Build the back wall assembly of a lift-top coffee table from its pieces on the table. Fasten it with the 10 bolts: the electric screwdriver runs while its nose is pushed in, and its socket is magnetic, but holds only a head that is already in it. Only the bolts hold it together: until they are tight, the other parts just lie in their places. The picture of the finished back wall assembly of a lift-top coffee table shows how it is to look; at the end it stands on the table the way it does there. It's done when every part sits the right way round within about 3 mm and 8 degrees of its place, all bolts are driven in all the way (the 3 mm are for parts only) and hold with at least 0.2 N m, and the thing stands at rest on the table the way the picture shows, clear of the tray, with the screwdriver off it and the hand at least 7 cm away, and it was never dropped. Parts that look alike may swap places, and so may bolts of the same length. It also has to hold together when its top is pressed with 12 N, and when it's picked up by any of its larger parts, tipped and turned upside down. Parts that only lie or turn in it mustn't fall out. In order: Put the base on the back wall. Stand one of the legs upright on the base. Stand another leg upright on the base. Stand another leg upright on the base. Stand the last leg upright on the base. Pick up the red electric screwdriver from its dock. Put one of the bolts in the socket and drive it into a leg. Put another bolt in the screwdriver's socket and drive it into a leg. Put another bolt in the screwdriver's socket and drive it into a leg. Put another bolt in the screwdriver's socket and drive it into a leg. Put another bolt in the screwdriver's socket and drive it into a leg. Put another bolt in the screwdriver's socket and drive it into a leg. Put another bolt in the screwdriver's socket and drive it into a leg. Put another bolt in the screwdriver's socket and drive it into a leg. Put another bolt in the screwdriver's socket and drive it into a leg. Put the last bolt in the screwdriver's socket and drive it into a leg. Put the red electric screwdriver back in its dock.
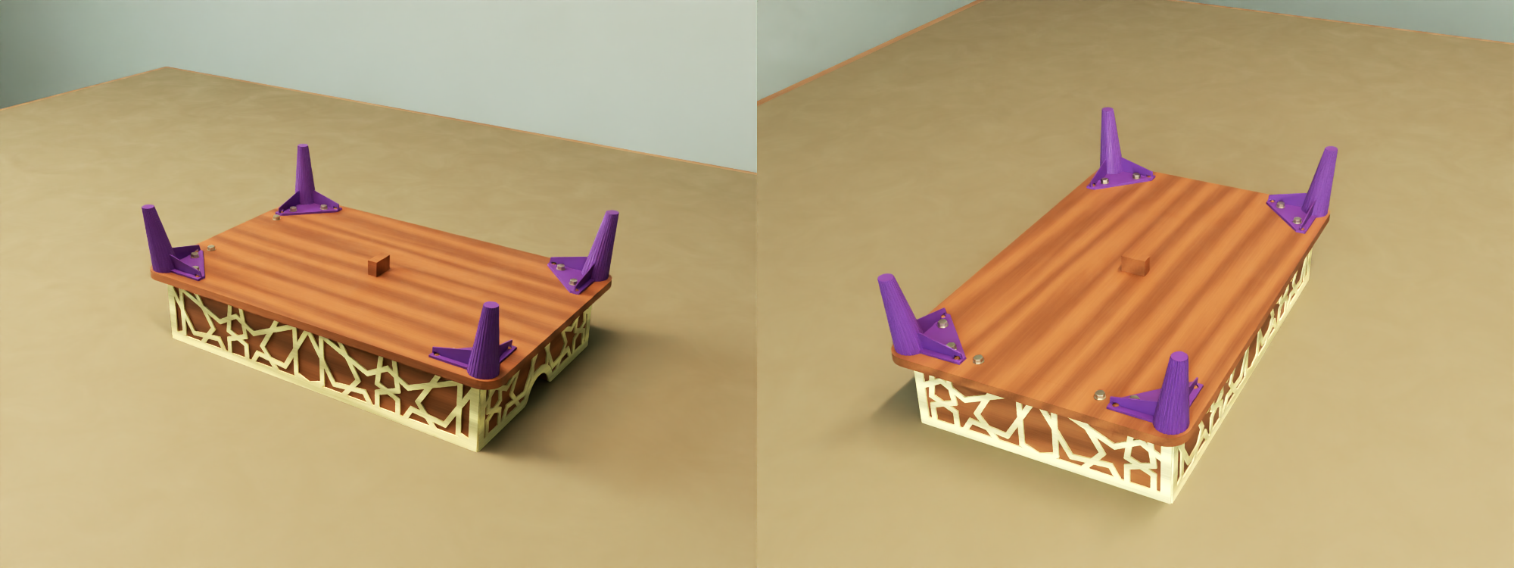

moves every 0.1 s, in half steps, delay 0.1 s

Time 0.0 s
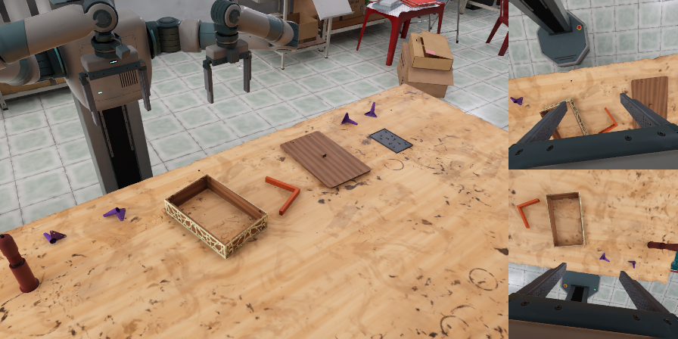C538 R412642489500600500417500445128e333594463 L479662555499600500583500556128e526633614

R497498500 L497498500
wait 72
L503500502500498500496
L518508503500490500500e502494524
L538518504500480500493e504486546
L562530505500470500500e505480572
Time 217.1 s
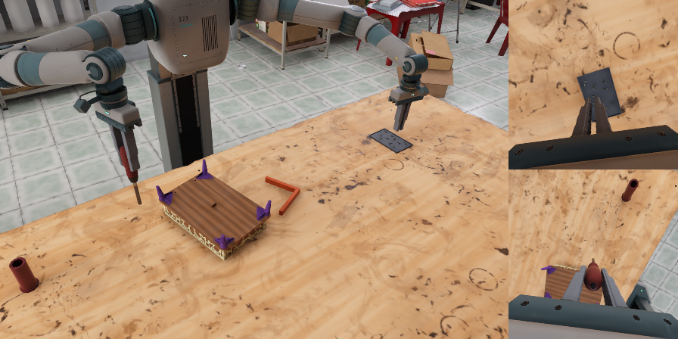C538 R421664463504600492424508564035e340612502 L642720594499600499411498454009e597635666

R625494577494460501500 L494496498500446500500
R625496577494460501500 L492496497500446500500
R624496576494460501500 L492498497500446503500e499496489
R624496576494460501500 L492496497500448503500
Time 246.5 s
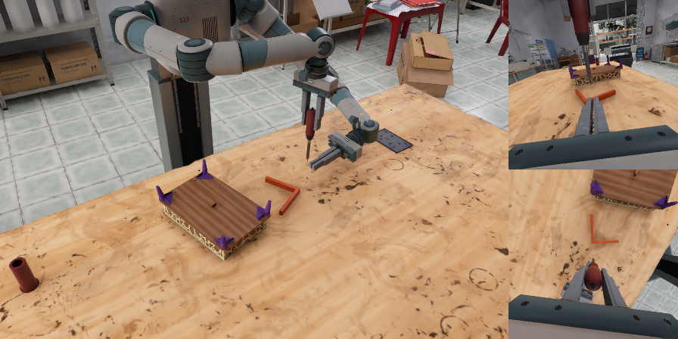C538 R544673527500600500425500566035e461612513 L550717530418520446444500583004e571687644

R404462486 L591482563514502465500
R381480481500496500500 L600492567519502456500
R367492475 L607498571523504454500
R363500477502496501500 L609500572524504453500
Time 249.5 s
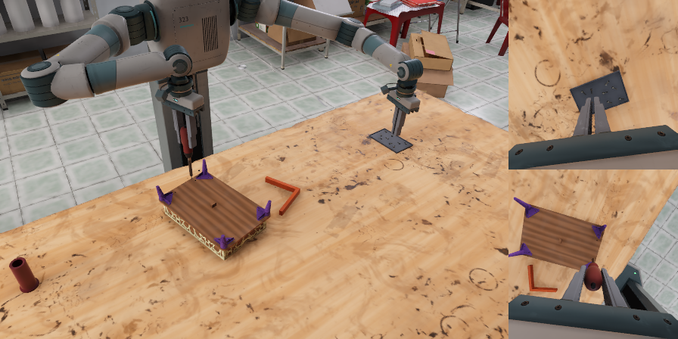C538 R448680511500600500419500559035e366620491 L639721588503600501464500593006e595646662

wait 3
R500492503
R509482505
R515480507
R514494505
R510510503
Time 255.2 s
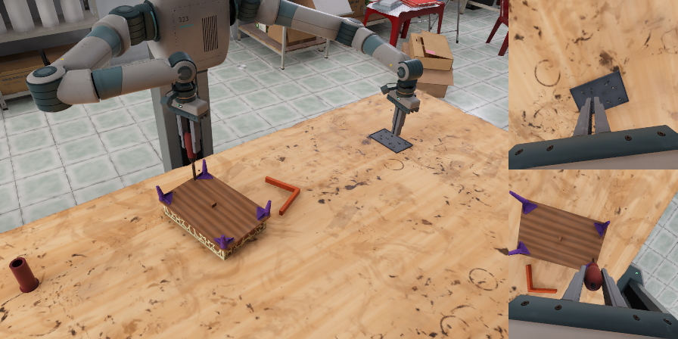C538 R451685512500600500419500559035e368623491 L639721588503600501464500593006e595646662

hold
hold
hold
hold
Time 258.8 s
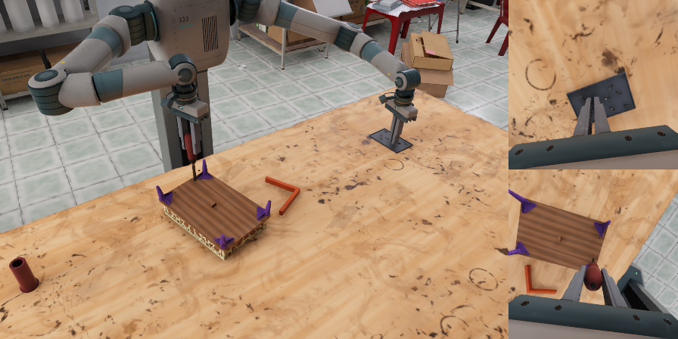C538 R451686512500600500419499559035e368625491 L638730588503600501463500593006e594650660

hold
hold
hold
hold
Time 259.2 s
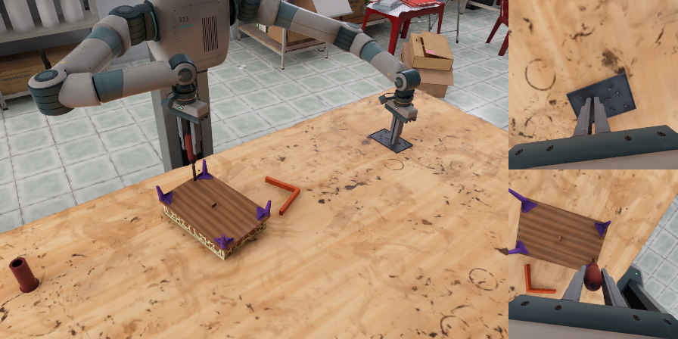C538 R451686512500600500419500558035e368625491 L638731588503600501463500593006e594650660

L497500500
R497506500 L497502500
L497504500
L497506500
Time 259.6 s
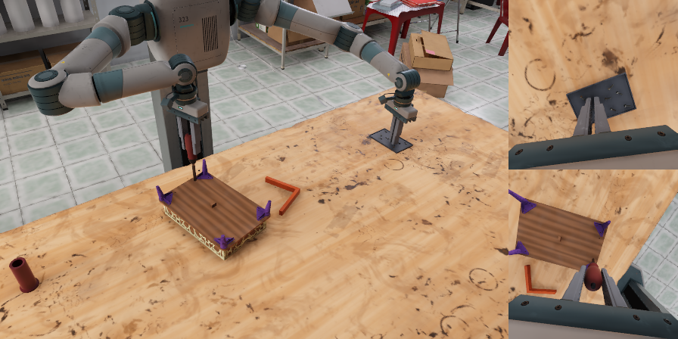C538 R451687512500600500419500559035e368626491 L638731588503600501463500593006e594650660

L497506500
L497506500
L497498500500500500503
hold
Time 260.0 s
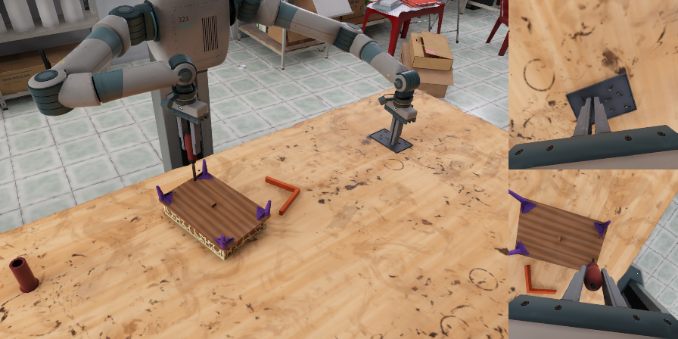C538 R451687512500600500419500559035e368626491 L638732588503600501463500593007e594650660

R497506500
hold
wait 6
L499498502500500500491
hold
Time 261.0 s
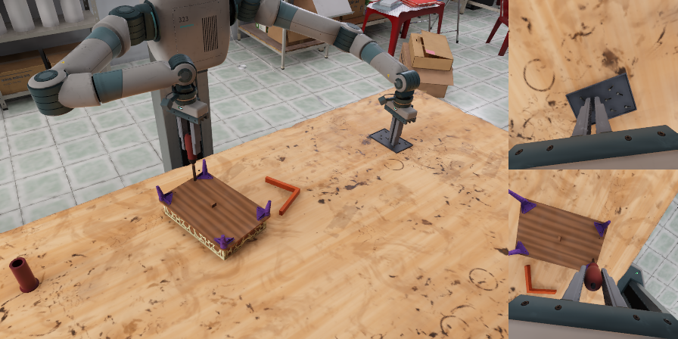C538 R451687512500600500419500559035e368626491 L638732588503600501463500593009e594650660

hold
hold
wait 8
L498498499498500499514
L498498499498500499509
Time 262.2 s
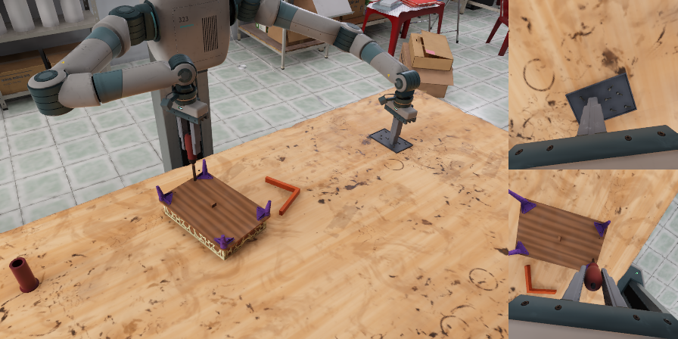C538 R451687512500600500419500559035e368626491 L638732588503600501463500593000e594650660

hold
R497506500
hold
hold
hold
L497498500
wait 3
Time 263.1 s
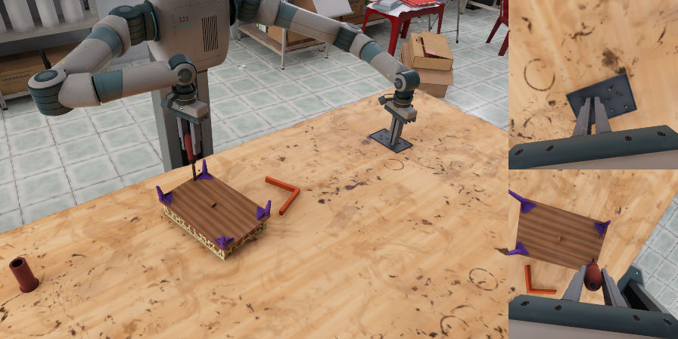C538 R451687512500600500419500559035e368626491 L638732588503600501463500593008e594650660

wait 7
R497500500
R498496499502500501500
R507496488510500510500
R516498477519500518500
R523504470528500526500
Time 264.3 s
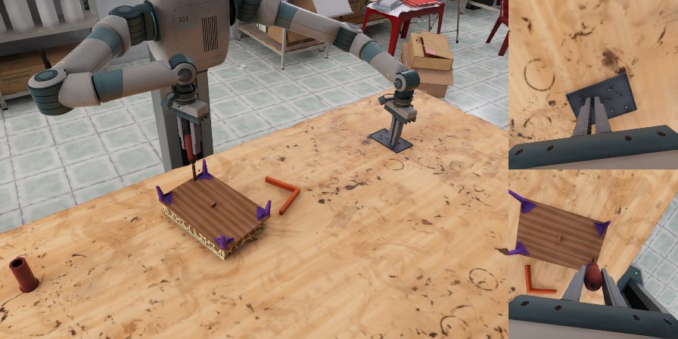C538 R451686511499600502419498559035e369625491 L638732588503600501463500593008e594650660

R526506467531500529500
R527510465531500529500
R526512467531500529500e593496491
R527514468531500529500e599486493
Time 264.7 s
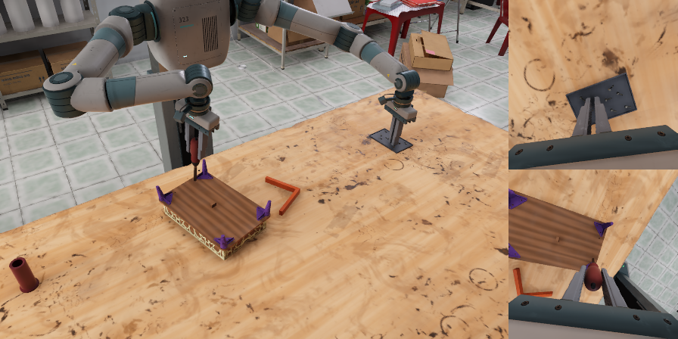C538 R455687506485597518421478557035e380626489 L638732588503600501463500593008e594650660

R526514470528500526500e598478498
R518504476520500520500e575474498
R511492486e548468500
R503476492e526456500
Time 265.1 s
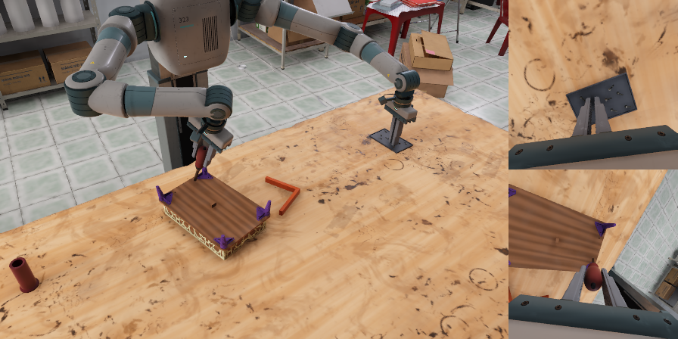C538 R459689501471590533426457552035e394624488 L639732588503600501463500593008e594650660

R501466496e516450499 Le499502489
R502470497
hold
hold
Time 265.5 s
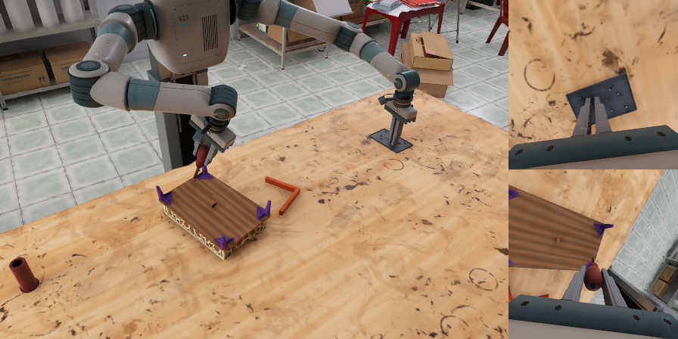C538 R460685500470589534426456551035e396617488 L638732588503600501463500593008e593650660

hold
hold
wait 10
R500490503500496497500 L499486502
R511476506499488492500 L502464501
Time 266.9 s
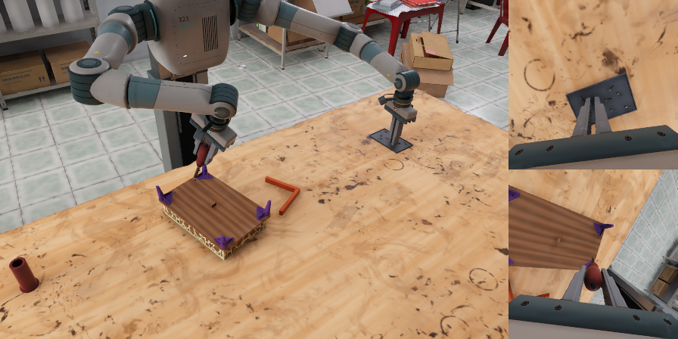C538 R460684500470589534426455551035e396616488 L638732588503600501463500593008e593650660

R530462510497480485500 L503450502501492498500
R557458521494470478500 L503454502500478500500
R578460530492464474500 L502468504500464500500
R593466539491458473500e562478508 L500480503499452502500
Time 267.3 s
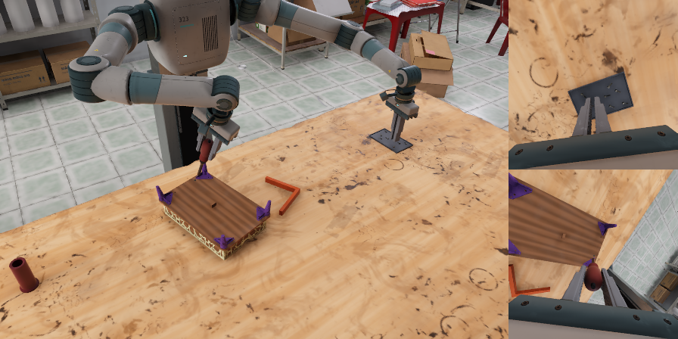C538 R464681501473591531420461545035e398614488 L639727588503600501460500591008e594648661

R599468542491458473500 L502486504500448500500e500502490
R599468542488456473500 L500488503500446500500
R599466542488456473500 L501486506500446500500
R598466543487454475500 L501488506500446500500
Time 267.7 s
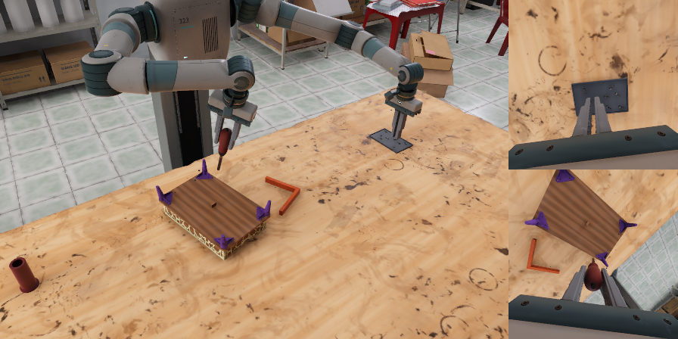C538 R479676507480596521407475528035e407610490 L640724588502600502438500578008e594648661

R600468544486454476500 L501488506500446500500
R600468544484454478500 L502490504500446500500
R601468546483454479500 L504490505500446500500
R600468544483454479500 L504490505500446500500
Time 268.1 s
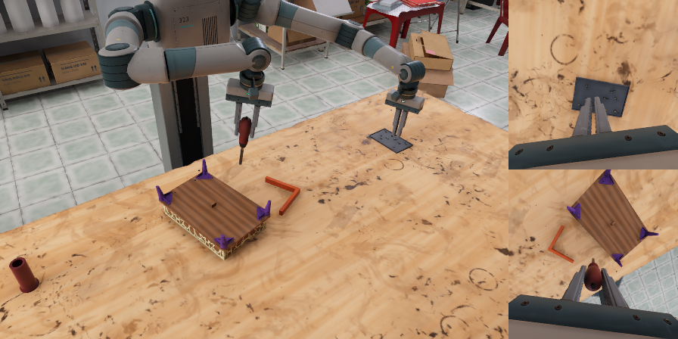C538 R494672513489599510401488506035e418607492 L640723589501600502418500558008e594648661

R598468543482454481500 L502488507500446500500
R599468542481454482500 L501488506500446500500
R599468542479454484500 L501488506500446500500
R599468542478454486500 L504490505500446500500
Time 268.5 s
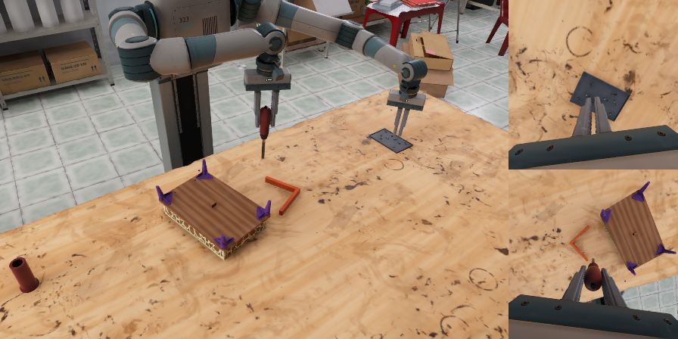C538 R510667519498600499402497482035e430604496 L641722590500600503405500532008e594648660

R595476541478454486500 L504492505500446500500
R590494537477456487500 L504492505501446498500
R575516530479460488500 L502494507501446498500
R551534519482466491500 L502496507501448498500
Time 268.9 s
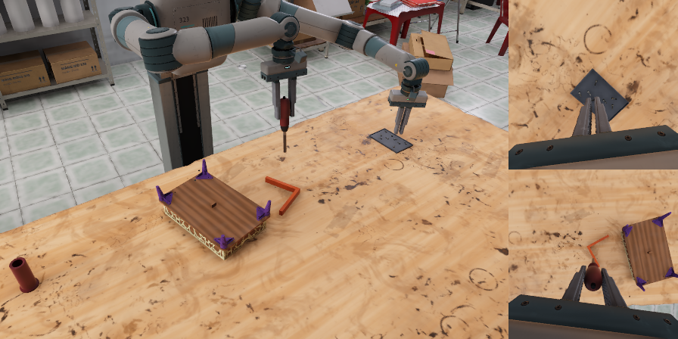C538 R525664525506599488409501460035e441601502 L642721591499600503400499504008e594648660

R529538512485474493500 L502500507501452498500
R511528506491484495500 L500500503500460500500
L499500502500470500500
L497498500500480500500
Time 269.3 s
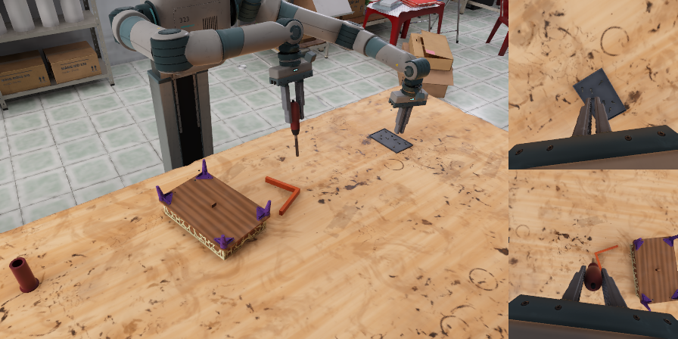C538 R532669528512597480416500446035e446603504 L643721591499600503402500479008e594648660

hold
hold
hold
hold
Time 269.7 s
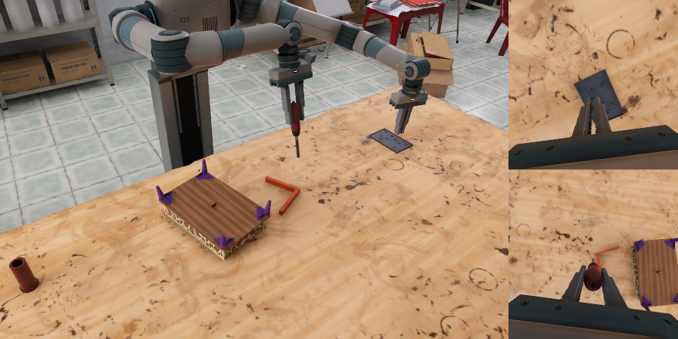C538 R532670528513597480417500445035e446603504 L643721591498600503405499470008e594648659

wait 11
L497500500
L497512500500496500500
L498524499500492500500
L498532499500490500500
L498536499500488500500
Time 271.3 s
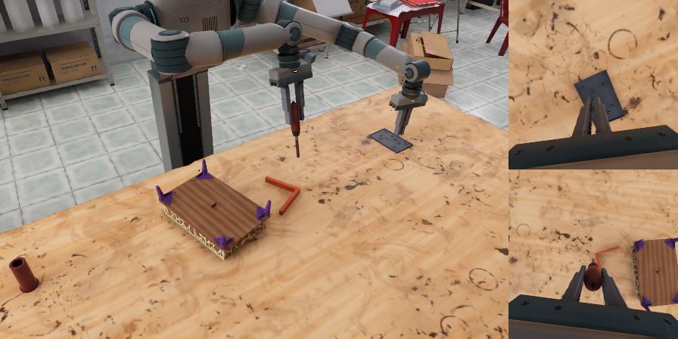C538 R532670528513597480417500445035e446603504 L643724591498600503405499468008e594649659

L497536498501488498500
L497534498501490498500
hold
L497510500498496499500
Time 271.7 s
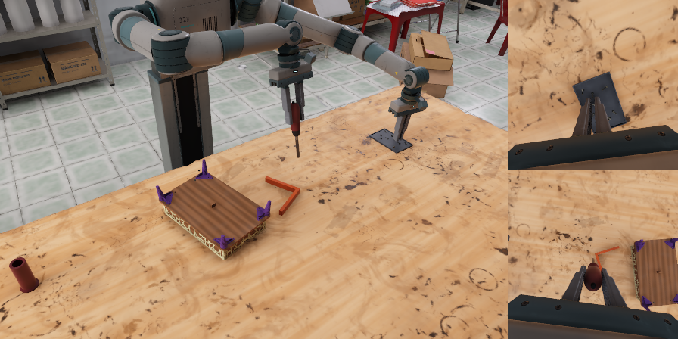C538 R532670528513597480417500445035e446603504 L643729591498600504407500463008e593651657

hold
hold
hold
hold
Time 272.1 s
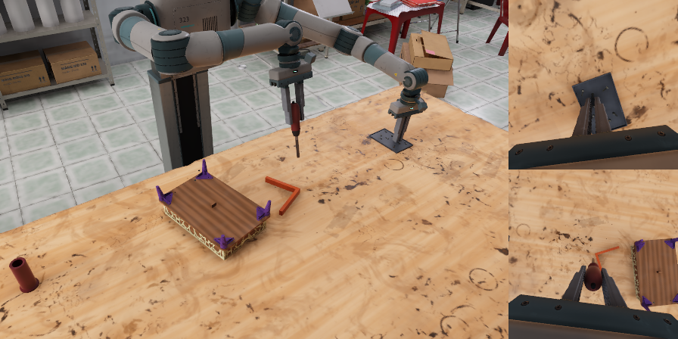C538 R532670528513597480417500445035e446603504 L643730591498600503408500462008e593652657

hold
L497500500
L497502500
L497504500
L497504500
L497496500
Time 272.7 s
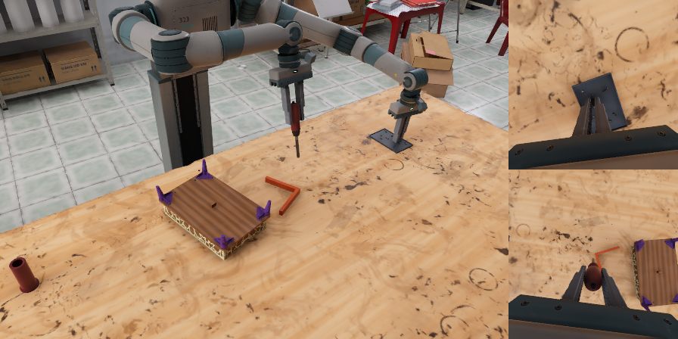C538 R532670528513597480417500445035e446603504 L643731591498600503408500461008e593652657

hold
hold
hold
hold
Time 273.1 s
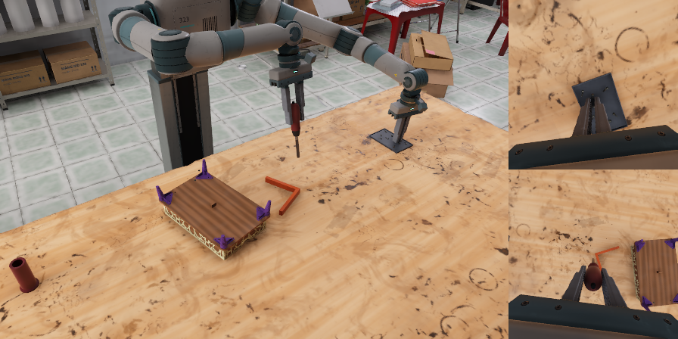C538 R532670528513597480417500445035e446603504 L643731591498600503408500462008e593652657

hold
hold
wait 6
L494486501
L494464498
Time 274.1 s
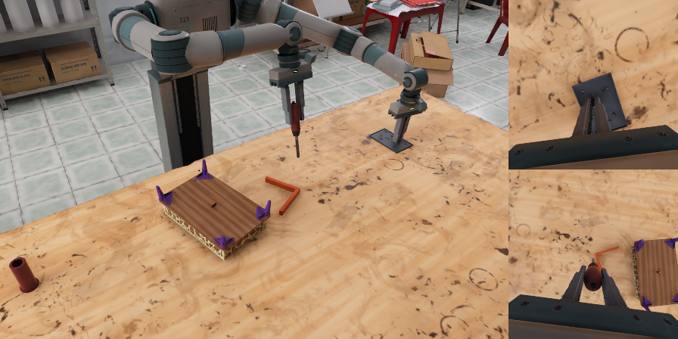C538 R532670528513597480417500445035e446603504 L643731591498600503408500462008e593652657

L494452495500510500500
L495456494500522500500
L492468494500536500500
L492480494500544500500
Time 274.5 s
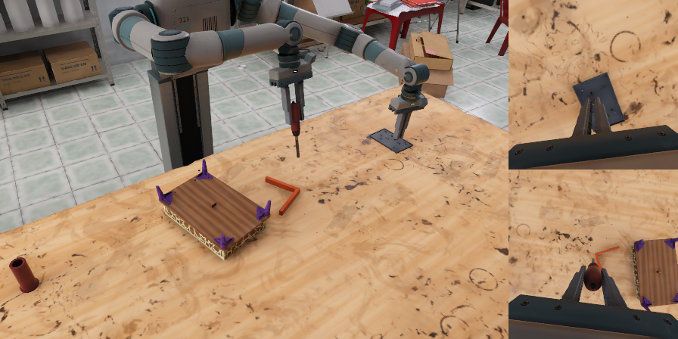C538 R532670528513597480417500445035e446603504 L643725590499600503406500467008e594650658

L492484491500548500500
L492486491500550500500
L492486491500550500500
L492486491500550500500
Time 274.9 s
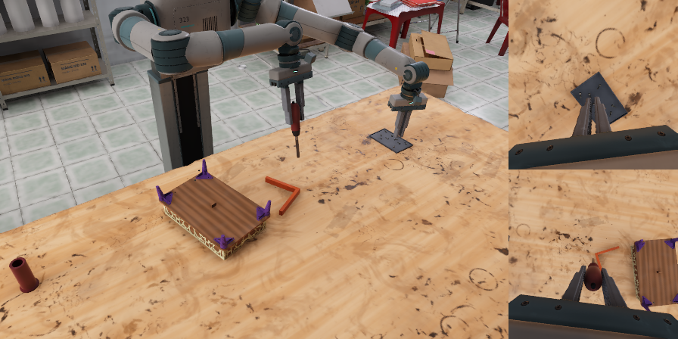C538 R532670528513597480417500445035e446603504 L642723588500600503400500491008e594649657

L492486491500550500500
L492486491500550500500
L490486490500550500500
L490486490500550500500
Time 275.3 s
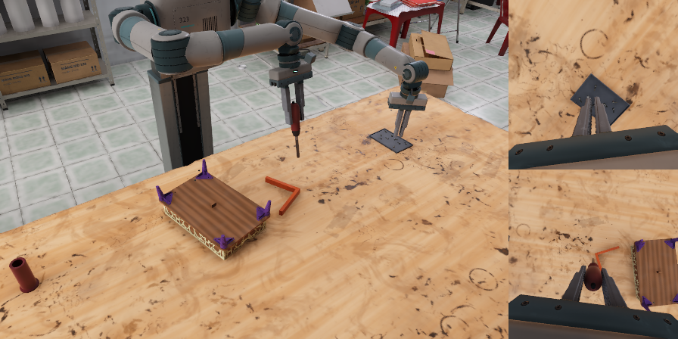C538 R532670528513597480417500445035e446603504 L641722587500600503402500518008e594648657

L492490491500548500500
L493494489500548500500
L493498492500544500500
L495500494500538500500
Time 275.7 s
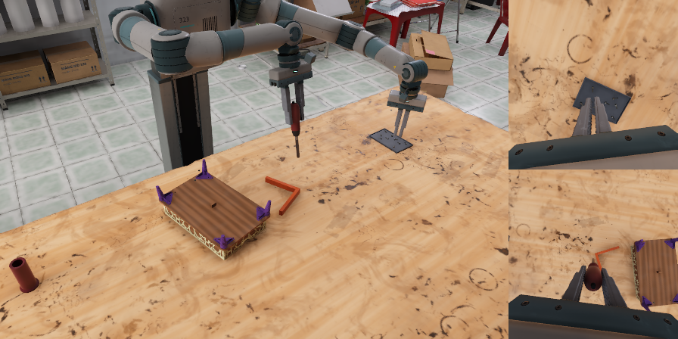C538 R532670528513597480417500445035e446603504 L640721585501600503409500542008e594647657

L497502498500526500500
L497500500500516500500
hold
hold
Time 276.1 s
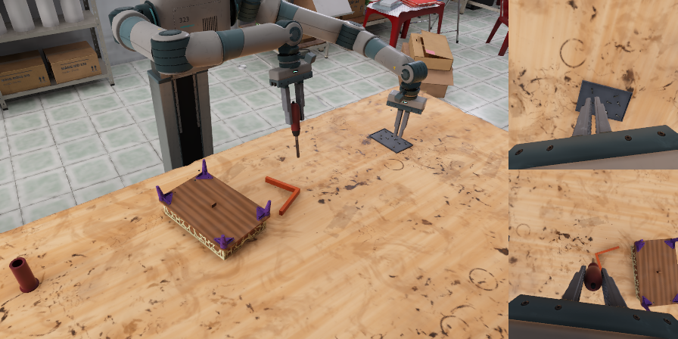C538 R532670528513597480417500445035e446603504 L640721585501600503416500555008e594647656

hold
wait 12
L496504499500498500500
L496514499498496499500
L494528498498492499500
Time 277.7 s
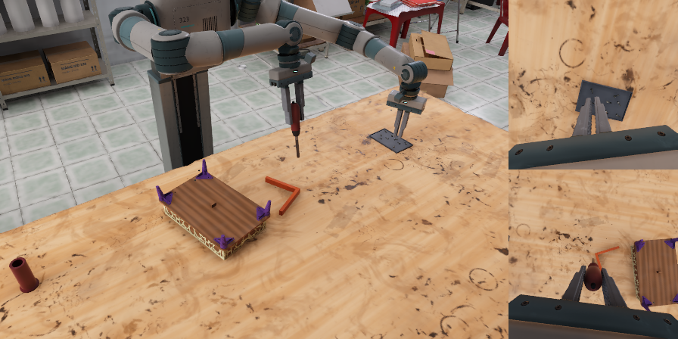C538 R532670528513597480417500445035e446603504 L640722585501600503416500555008e594647656

L494534498501492498500
L495538496501490498500
L495538496500490500500
L496532499
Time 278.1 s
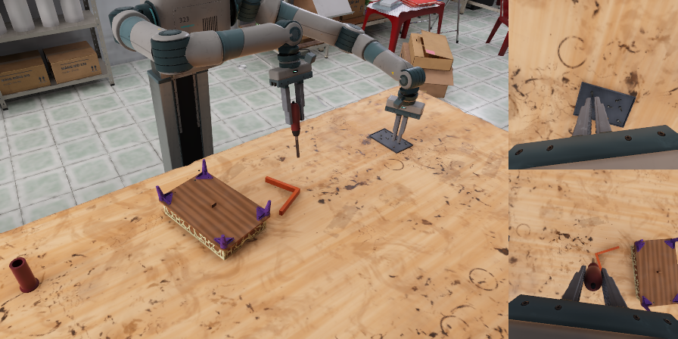C538 R532670528513597480417500445035e446603504 L640727584502600503414500551008e594649655

hold
hold
hold
L497498500
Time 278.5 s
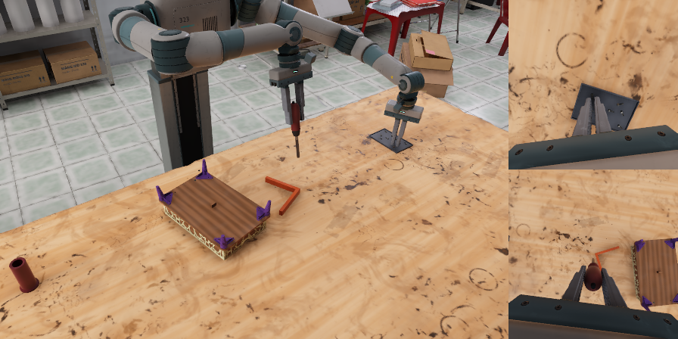C538 R532670528513597480417500445035e446603504 L639731584501600503413500549008e593651654

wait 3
L497498500
L497500500
L497502500
L497504500
L497504500
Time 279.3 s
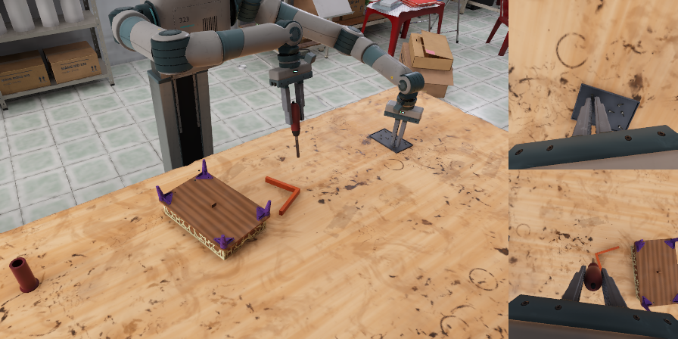C538 R532670528513597480417500445035e446603504 L639731584501600503413500549008e593651654

L496504502
L496504502
L497496500
hold
hold
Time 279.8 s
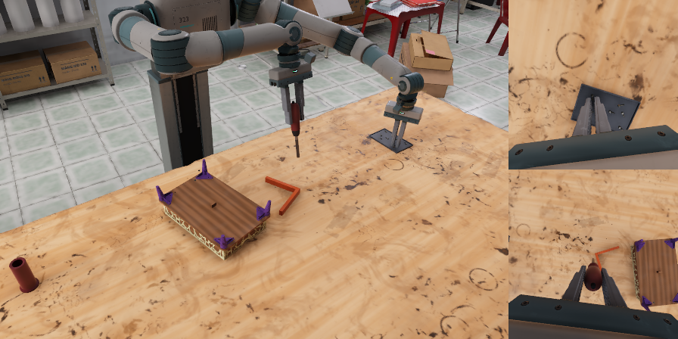C538 R532670528513597480417500445035e446603504 L639732584501600503413500549008e593652654

hold
hold
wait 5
L496496502501500498492
hold
